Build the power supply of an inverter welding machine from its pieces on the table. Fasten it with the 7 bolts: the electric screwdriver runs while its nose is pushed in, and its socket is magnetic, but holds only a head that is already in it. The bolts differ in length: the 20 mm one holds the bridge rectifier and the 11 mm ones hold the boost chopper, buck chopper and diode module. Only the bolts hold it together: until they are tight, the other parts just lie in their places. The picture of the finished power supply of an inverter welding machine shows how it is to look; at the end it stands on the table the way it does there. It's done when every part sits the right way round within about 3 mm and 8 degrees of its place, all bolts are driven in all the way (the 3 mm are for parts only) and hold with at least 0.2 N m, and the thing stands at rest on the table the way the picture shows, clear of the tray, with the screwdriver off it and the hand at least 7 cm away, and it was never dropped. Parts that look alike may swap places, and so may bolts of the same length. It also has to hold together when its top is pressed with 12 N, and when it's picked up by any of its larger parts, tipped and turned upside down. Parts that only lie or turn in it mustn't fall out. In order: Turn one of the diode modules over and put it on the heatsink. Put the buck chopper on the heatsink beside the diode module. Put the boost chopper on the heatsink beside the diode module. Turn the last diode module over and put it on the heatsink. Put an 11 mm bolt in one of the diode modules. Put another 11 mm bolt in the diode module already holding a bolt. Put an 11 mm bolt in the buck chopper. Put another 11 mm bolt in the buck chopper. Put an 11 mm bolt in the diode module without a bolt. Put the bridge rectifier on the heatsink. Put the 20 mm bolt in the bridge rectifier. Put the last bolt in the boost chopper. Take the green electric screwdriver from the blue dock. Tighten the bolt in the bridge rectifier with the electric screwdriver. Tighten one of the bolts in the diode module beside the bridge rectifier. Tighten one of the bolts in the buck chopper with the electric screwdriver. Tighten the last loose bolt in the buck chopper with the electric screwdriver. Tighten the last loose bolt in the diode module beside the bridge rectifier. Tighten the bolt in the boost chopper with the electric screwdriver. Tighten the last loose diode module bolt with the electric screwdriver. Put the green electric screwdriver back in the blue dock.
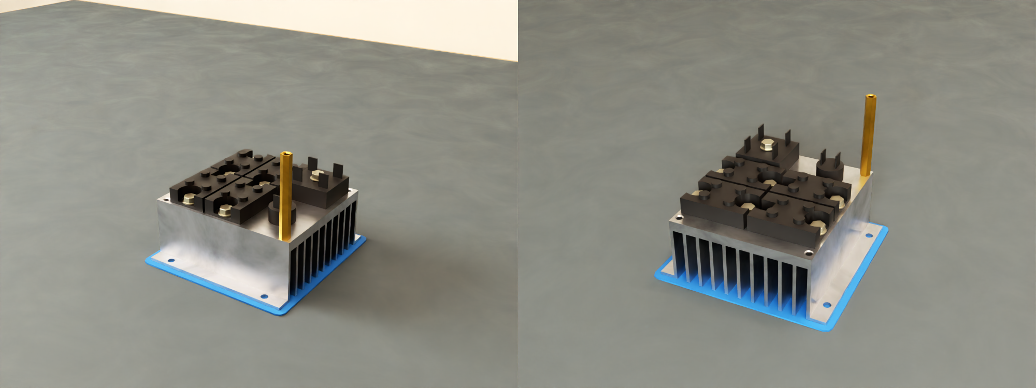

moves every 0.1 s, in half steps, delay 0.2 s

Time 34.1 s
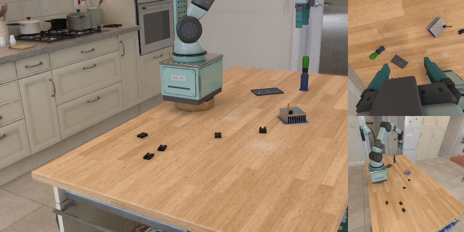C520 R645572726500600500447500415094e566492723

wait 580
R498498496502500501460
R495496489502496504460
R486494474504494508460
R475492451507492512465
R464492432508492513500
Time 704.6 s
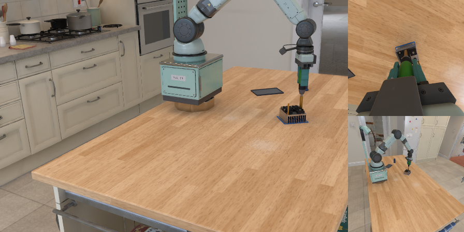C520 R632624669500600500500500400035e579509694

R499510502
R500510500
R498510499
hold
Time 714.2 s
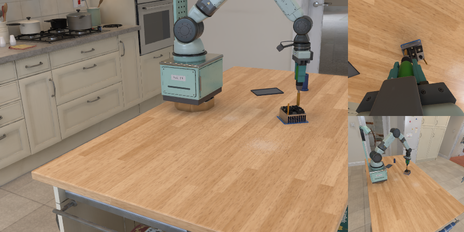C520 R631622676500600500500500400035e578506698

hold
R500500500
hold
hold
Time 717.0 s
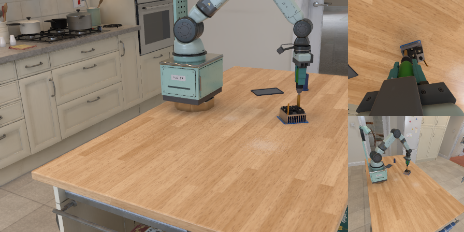C520 R631625675500600500500500400035e579507697

R499508502
hold
hold
R500508500
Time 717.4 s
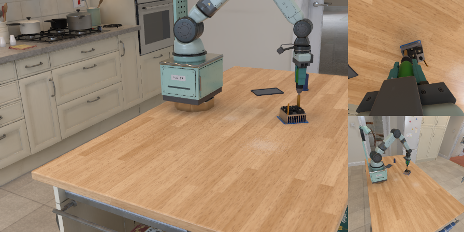C520 R631625675500600500500500400035e579507697

hold
R499508502
R499508502
hold
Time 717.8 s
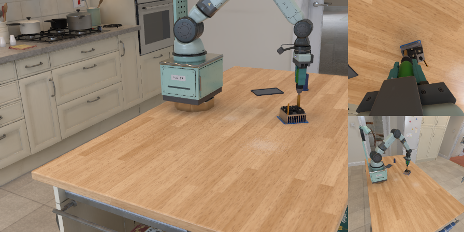C520 R631625675500600500500500400035e579507697

hold
R498508499
hold
R498508499
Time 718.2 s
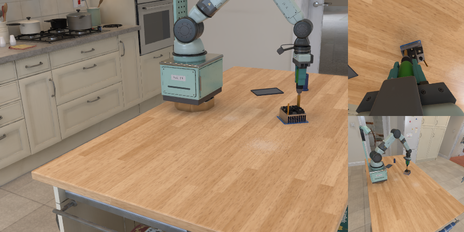C520 R631625675500600500501500400035e579507697

hold
R499508502
hold
hold
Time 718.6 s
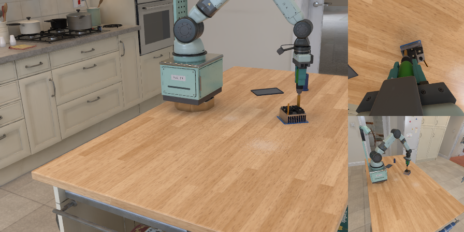C520 R631626675500600500500500400035e579508697

hold
hold
hold
hold
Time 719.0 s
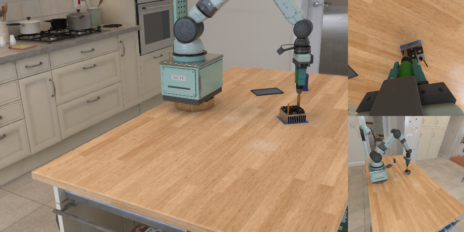C520 R631626675500600500500500400035e579508697

hold
hold
hold
hold
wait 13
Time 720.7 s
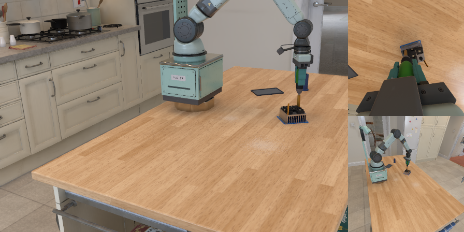C520 R631626675500600500500500400035e579508697

hold
hold
hold
hold
hold
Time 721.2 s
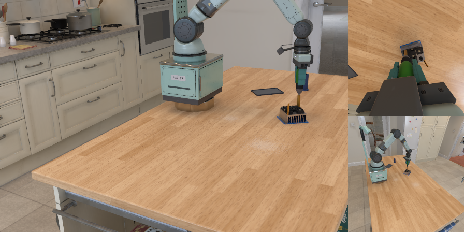C520 R631626675500600500500500400035e579508697

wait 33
R497498501
R497488501
R497482501
R498476499
R494478498
R487486498
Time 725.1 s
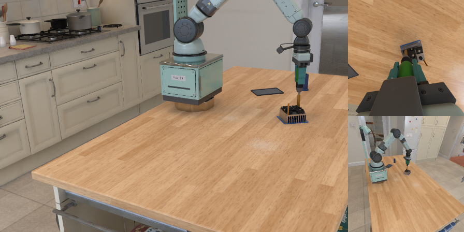C520 R631623675500600500500500400035e578506698

R475494497
R471496497
R473498496
R478502497
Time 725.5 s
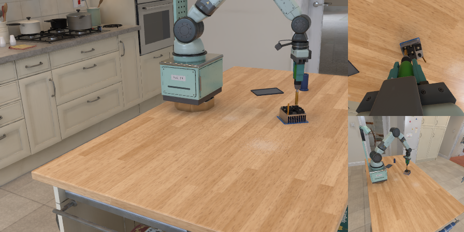C520 R627621675500600500500500400035e575503698

R487506498
R496506499
R500506500
R500506500
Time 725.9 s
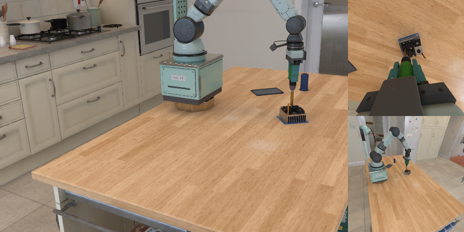C520 R623621674500600500500500400035e574502697

R500504500
R500504500
R502504501
hold
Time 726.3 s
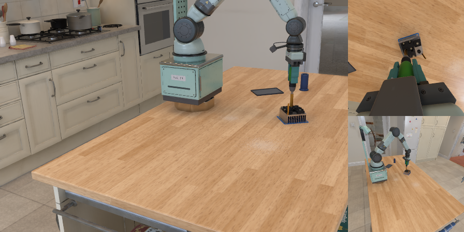C520 R623623674500600500500500400035e574503697

R502508501
R500510500
R500512500
R500512500
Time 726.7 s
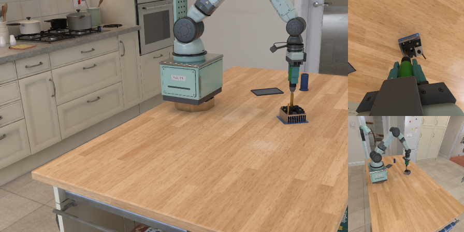C520 R623623674500600500500500400035e575503697

R499510502
hold
hold
hold
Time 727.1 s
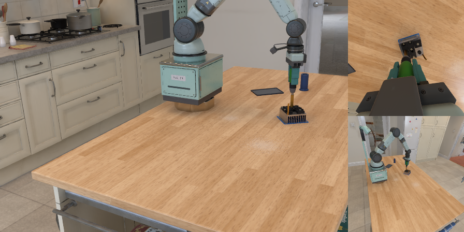C520 R623624674500600500500500400035e575504696

hold
hold
hold
hold
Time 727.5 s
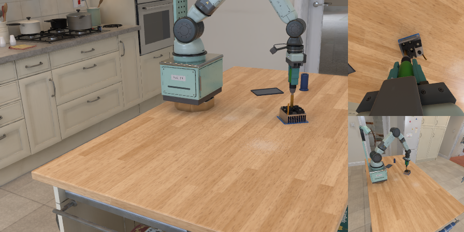C520 R623624674500600500500500400035e575504697

hold
R498508499
R498510499
R497510501
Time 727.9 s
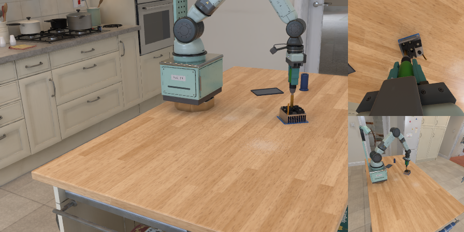C520 R623624674500600500500500400035e575504696

hold
R499510502
hold
hold
